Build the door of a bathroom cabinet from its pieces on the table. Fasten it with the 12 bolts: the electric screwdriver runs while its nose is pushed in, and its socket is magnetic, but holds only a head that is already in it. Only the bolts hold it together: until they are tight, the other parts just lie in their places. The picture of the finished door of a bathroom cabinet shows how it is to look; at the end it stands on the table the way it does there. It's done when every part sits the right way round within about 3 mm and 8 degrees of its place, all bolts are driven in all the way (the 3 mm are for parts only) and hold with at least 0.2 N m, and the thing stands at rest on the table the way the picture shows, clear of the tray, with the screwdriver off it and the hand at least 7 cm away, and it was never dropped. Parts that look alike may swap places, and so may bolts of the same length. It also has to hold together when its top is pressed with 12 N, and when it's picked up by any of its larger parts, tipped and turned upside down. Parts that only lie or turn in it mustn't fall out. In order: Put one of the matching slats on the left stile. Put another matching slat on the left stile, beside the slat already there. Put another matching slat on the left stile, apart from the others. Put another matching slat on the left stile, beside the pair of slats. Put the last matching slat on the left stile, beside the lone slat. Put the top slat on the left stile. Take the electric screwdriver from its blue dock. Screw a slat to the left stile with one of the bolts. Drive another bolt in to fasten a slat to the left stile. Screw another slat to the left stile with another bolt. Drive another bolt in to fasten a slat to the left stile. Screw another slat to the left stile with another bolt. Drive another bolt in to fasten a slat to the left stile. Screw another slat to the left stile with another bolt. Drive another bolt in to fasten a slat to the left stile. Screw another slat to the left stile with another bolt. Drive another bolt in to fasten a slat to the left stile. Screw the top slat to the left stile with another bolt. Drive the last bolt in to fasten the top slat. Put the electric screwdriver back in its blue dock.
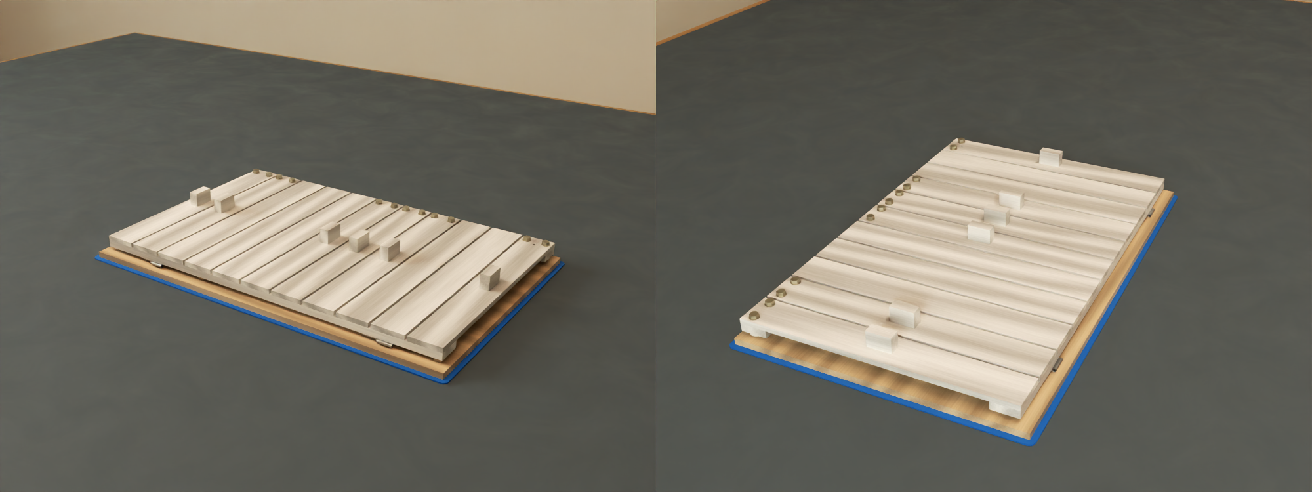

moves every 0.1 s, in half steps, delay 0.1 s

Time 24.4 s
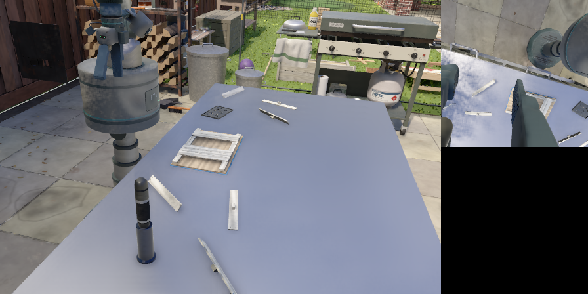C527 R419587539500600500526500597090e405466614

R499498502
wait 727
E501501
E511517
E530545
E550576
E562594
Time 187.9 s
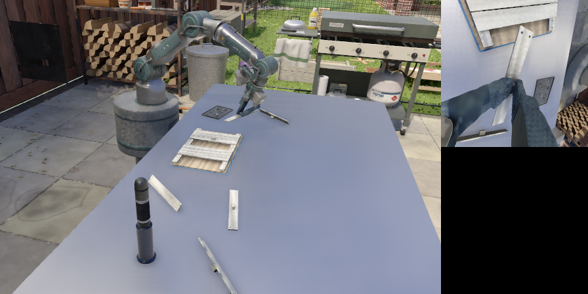C527 R525649619469589533439455565005e476561655

R447502430500538500500
R450500430499540502500
R455502436501540502500
R455504438502538500500
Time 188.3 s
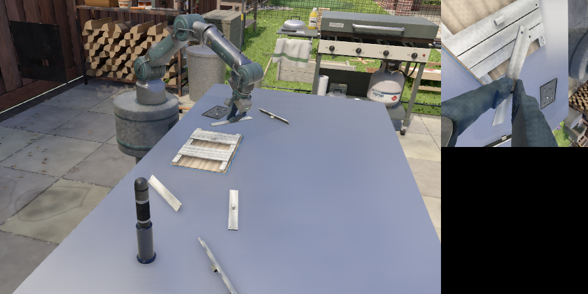C527 R515650604479589541460454579005e469563645

R456508441500538500500
R456510442500540500500
R460510445500540500500
R464508447500538500500
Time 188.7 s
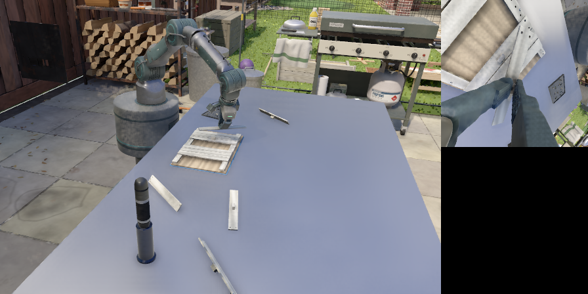C527 R506652591491588546484453587005e461567637

R470510455500538500500
R474514463500538500500
R479514473500532500500
R486512486500526500500
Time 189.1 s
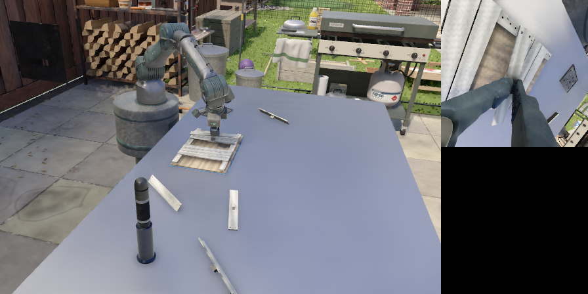C527 R500655581504588548508452587005e455570631

R491512495499518498500
R496510500499512498500
R497506502
hold
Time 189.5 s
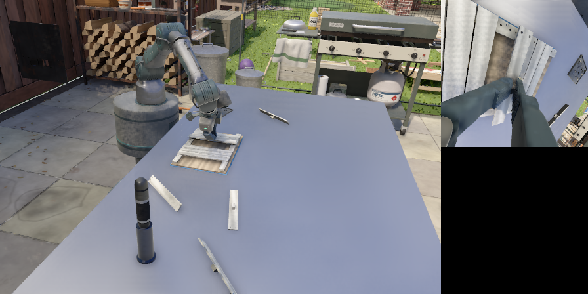C527 R498658579511588547520452585005e452570629

hold
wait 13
R498496501500502500500
hold
R499496503500500500500
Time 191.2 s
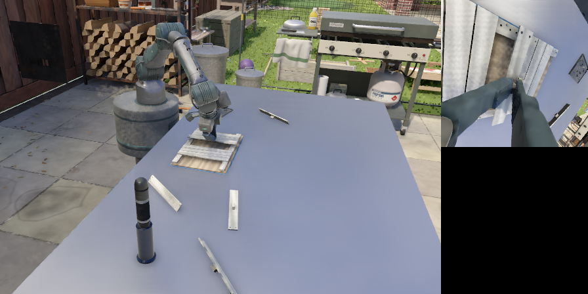C527 R498658578512588547521452585005e451570629

R499498503
hold
hold
hold
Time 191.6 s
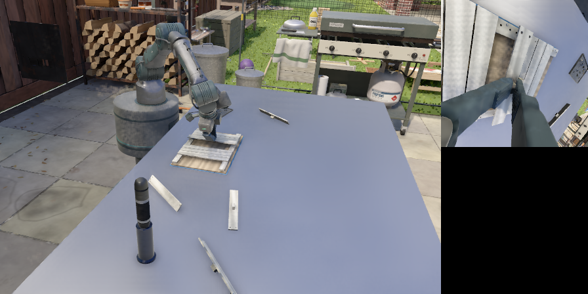C527 R498658578512588547521452585005e452570629

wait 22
R498500504502500499500
R498506504
R498510504504500500500
R496510505
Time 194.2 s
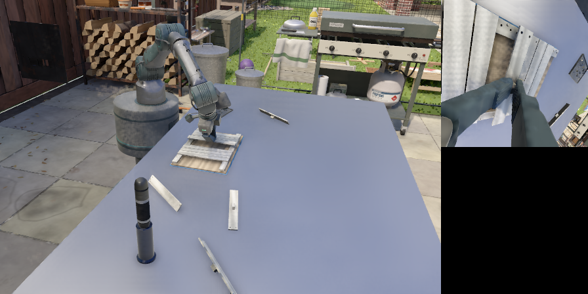C527 R497659579512587548521451584005e451570629

R495510503
R498510504
R499508503
R499504503
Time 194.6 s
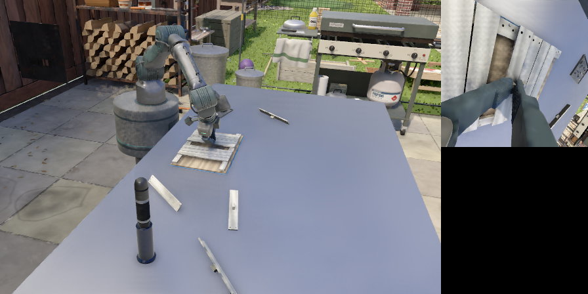C527 R497662579512586549521450584005e452572628

hold
R499500503
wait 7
R498500501500500500500
hold
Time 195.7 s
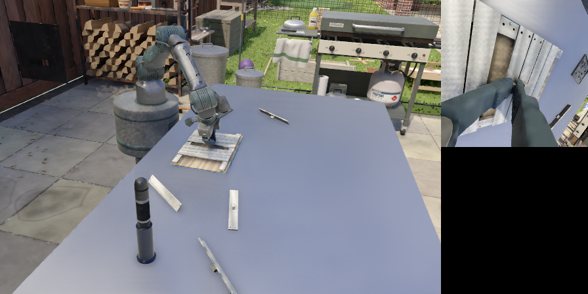C527 R497663579512586549521450584005e452572628

hold
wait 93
R498500501500500500504
hold
hold
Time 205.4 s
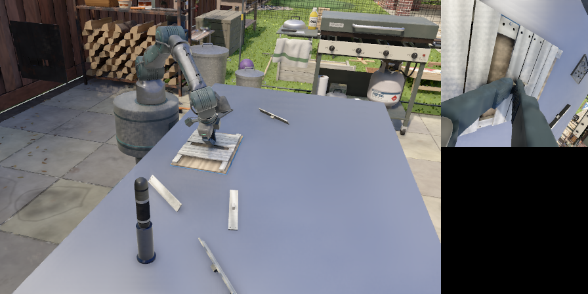C527 R497663579512586549521449584005e452573627

R498496501
R499494503
R499486503
R498480504
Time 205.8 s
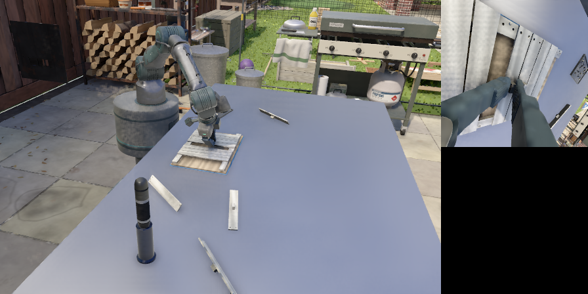C527 R497662579512586549521449583010e452572627

R498472504
R499468503500500500518
R502468503498502501500
R505470508496504500500
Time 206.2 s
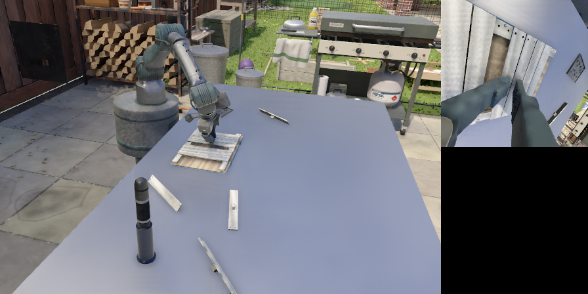C527 R497658579512586549521449584010e451570629

R518472524492508503500
R533472545489514502500
R549476566486518504500
R560482575486518504500
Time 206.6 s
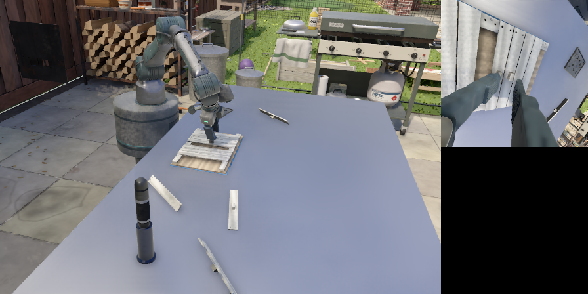C527 R501653584514589544527454584028e452563635

R567486578486518505500
R568486577488518504500
R568484577488516504500
R568488576489516506500
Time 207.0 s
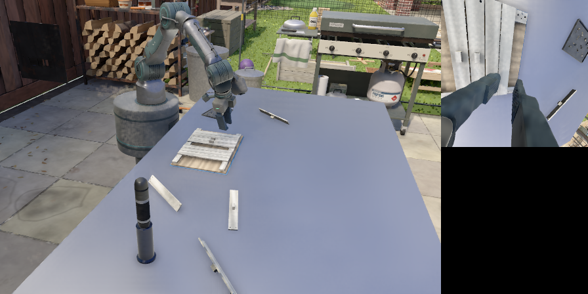C527 R514650599515593534539463584028e455551649

R569490578489514506500
R568490581490514503500
R570494582490514503500
R573498580491516505500
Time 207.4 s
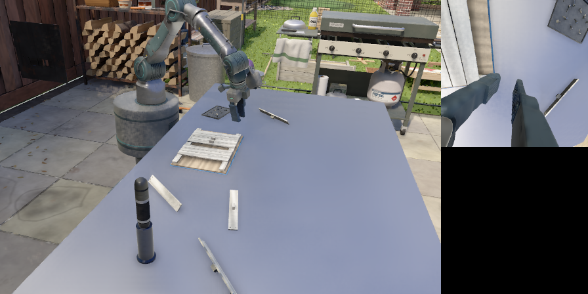C527 R529648615514596525550471582028e460545660

R576502577491514505500
R574502576491514505500
R568500576490514507500
R565500574490516507500
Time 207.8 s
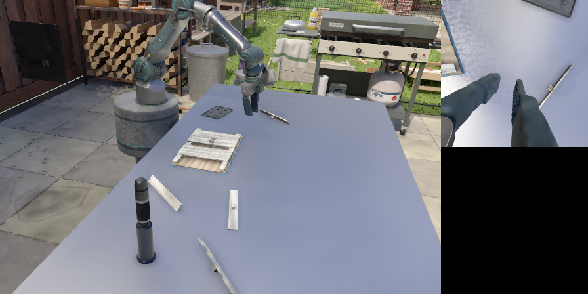C527 R544649630512598517559479578028e466545670

R567502574490516507500
R571504576490516507500
R571508577490516507500
R566512576490518508500
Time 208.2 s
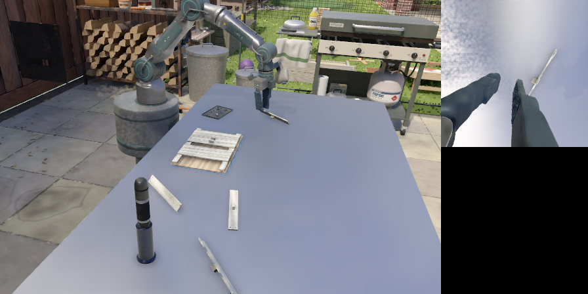C527 R559650646507599508569489572028e475547678

R557520563491518508500
R547526547492516509500
R528526526495512506500
R513522510
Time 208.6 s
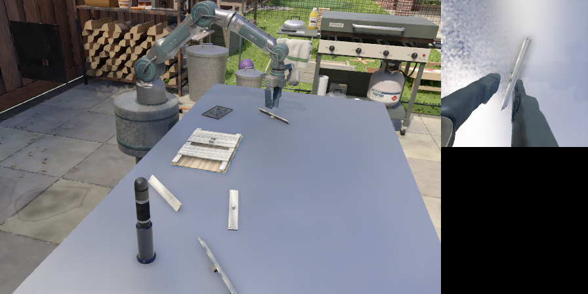C527 R571654659501600501578499563028e485555685

R502510501498502499500
hold
R499498502500500500500
hold
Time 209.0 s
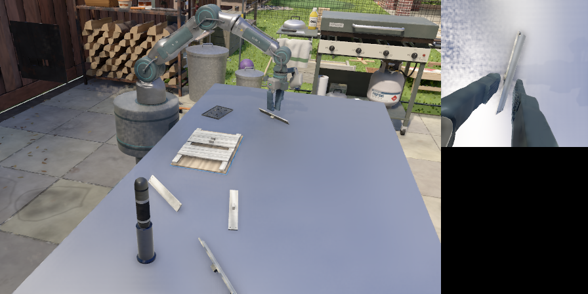C527 R573657660500600500580500561028e488557685

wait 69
R498500499
R498510499
R497518500
R499522502
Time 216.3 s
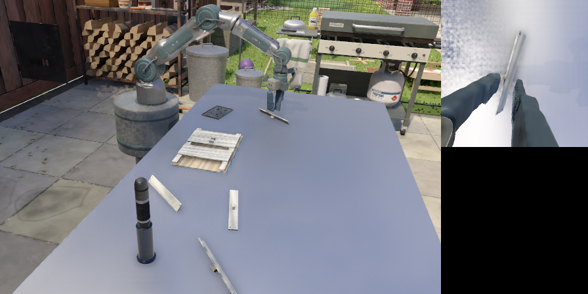C527 R573658660499600500579500561028e488557685

R499520502
R499518502
R499514502
R500510500
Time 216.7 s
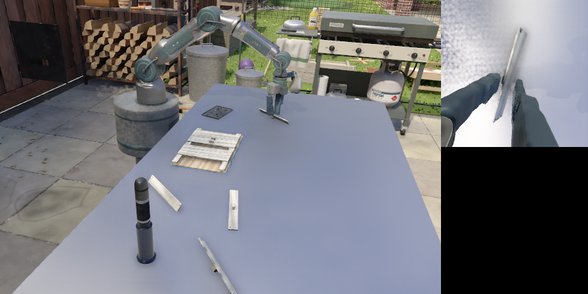C527 R573663660499600500579501561028e490559685

R498508499
R498504499
R497502500
R497500500500500500493
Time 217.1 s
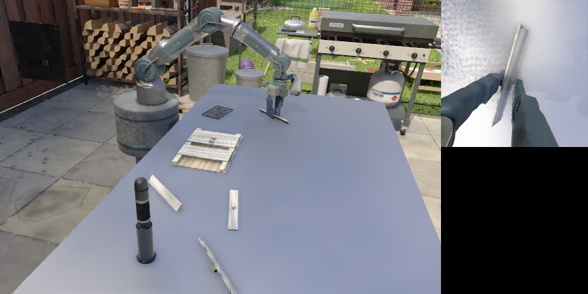C527 R573665660499600500579501561028e490560684

hold
hold
hold
R499498502500500500493
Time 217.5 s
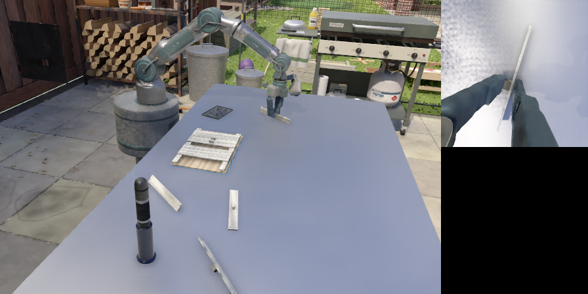C527 R573666660499600500579501561021e490560684

hold
R499498502
R497496500500500500493
hold
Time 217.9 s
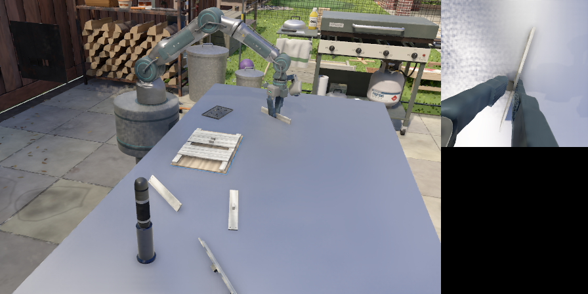C527 R573666660499600500579501561014e491560684

hold
hold
hold
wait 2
R499496502494500508500
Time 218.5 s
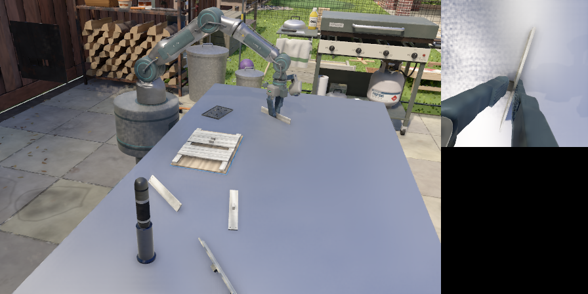C527 R573666660499600500579501561012e491560684

R500496503485500519500
R502498501477500526500
R500498500477500528500
R500496500479500527500
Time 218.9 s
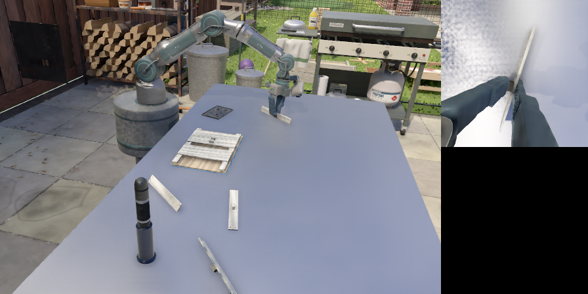C527 R573666660488599492579514560012e495565687

R499498501479500527500
R499498501478500526500
R500498503479500527508
R500498503487500519500
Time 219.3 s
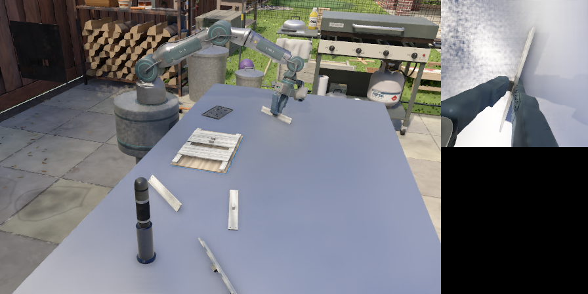C527 R573665660470593477574538556012e503576691

R500502503495500509514
hold
R500500500500500500492
R501498502
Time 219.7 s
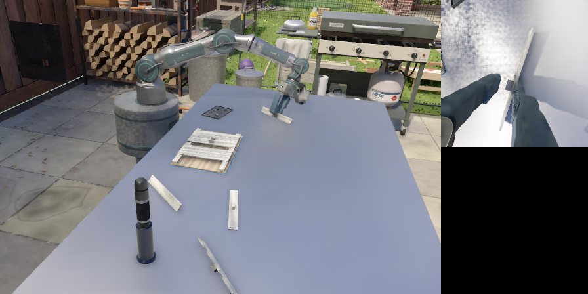C527 R574666661462588472570548553027e507584693

R504498505500498500496
R506496508
R508498511
R511498512
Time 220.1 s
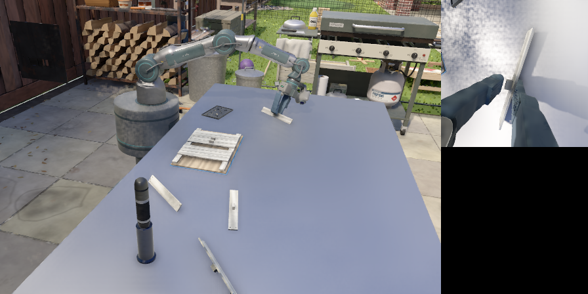C527 R575666661462588471569548554022e508585693

R512496513
R514492512
R511492512
R509492509
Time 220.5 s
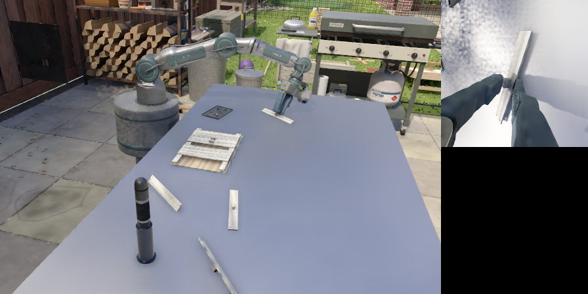C527 R578665664462588471569548554023e510590695

R509488506499502498491
R505482504500502497500
R500478500504500495500
R496470498509498488500
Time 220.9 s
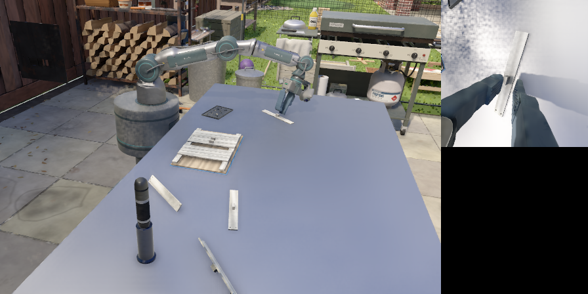C527 R580663666462588471570547553016e511593695

R495470496514500482500
R495468496519500475500
R493472495523500471500
R492476497524500469500
